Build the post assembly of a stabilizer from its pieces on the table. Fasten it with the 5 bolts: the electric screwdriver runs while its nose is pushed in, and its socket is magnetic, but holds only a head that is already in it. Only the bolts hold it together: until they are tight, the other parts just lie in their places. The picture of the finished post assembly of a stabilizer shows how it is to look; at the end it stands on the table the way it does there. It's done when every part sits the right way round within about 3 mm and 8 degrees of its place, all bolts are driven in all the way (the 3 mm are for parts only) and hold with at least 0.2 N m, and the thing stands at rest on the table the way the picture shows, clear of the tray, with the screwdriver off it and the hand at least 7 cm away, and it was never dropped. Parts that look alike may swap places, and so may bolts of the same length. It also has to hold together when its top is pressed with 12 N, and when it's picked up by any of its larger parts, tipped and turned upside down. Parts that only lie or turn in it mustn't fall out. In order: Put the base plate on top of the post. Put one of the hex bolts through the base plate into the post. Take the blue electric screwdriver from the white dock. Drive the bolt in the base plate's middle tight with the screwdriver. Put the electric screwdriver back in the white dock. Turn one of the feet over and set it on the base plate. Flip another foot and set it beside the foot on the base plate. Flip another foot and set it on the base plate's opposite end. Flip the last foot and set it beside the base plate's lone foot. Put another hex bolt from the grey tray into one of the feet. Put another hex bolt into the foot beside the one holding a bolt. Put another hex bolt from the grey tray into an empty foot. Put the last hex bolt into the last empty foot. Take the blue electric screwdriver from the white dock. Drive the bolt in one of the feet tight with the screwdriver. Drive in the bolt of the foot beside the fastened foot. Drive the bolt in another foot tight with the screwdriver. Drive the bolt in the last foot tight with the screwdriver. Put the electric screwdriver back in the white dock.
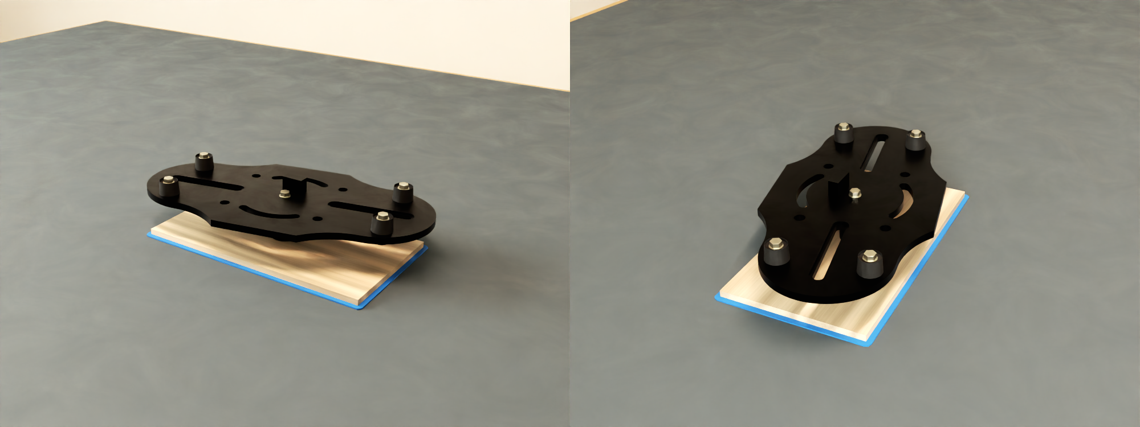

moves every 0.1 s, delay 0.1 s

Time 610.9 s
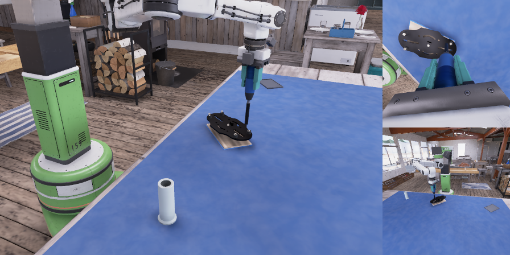C527 R551588497500600501577501437034e484514451

R480489537
R478494542
R477498542
R478502539
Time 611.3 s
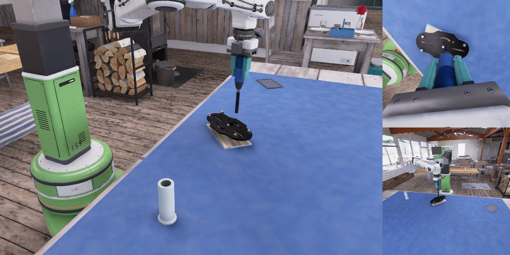C527 R543583511500600500577500437034e486510454

R482504534
R486505527499500501500
R490505520
R493505514
